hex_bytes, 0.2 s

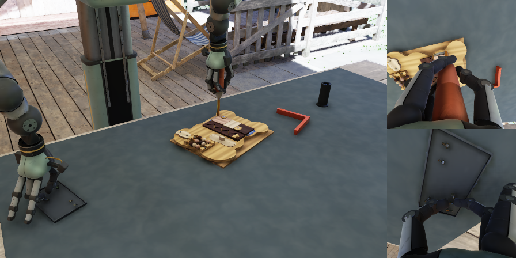R -404 626 731, 0 100 0, -28 0 -96, 7, tips 0 -13 129, 23 100 132, 0 12 131, -23 102 129. L 99 503 1187, 8 100 5, 85 -10 52, 27, tips 0 15 144, 23 0 146, 0 -30 146, -23 -1 146. Base. Camera 644, 0 50 87, 100 0 0

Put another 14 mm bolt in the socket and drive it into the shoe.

800800800800800800F098008008008008008008008008008008008007FB801806800800800E79800800800800800800800800800800800800800800800
